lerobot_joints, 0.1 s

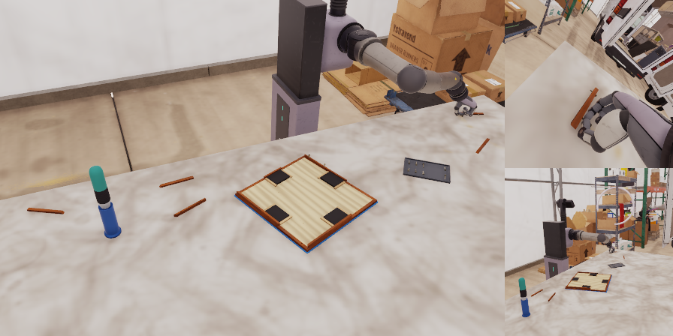R joints 94 93 66 114 -128 -45 63, 455 -361 -1, 4 12 -99, 93 -37 -1, 0, tips 14 34 90, 16 45 91, 5 37 57, -8 35 51. Torso joints 661. Base. Camera -862 -1488 914, 28 74 -61, 94 -35 0
{"j1.pos": 94.3, "j2.pos": 92.5, "j3.pos": 66.5, "j4.pos": 114.1, "j5.pos": -128.3, "j6.pos": -44.6, "j7.pos": 63.2, "grip.pos": 0, "thumb_x.pos": 14.4, "thumb_y.pos": 33.6, "thumb_z.pos": 90.4, "index_x.pos": 15.9, "index_y.pos": 44.8, "index_z.pos": 91.3, "middle_x.pos": 5.2, "middle_y.pos": 37.1, "middle_z.pos": 56.5, "ring_x.pos": -8.2, "ring_y.pos": 35.0, "ring_z.pos": 50.9, "t1.pos": 660.6, "forward.pos": 0.0, "left.pos": 0.0, "turn_left.pos": 0.0}

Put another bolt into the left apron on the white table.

{"j1.pos": 94.2, "j2.pos": 92.0, "j3.pos": 66.2, "j4.pos": 114.0, "j5.pos": -128.8, "j6.pos": -44.5, "j7.pos": 63.8, "grip.pos": 0, "thumb_x.pos": 14.2, "thumb_y.pos": 35.5, "thumb_z.pos": 89.5, "index_x.pos": 16.3, "index_y.pos": 42.4, "index_z.pos": 90.0, "middle_x.pos": 5.1, "middle_y.pos": 37.2, "middle_z.pos": 56.5, "ring_x.pos": -8.2, "ring_y.pos": 35.0, "ring_z.pos": 51.0, "t1.pos": 660.6, "forward.pos": -0.1, "left.pos": 0.0, "turn_left.pos": 0.0}
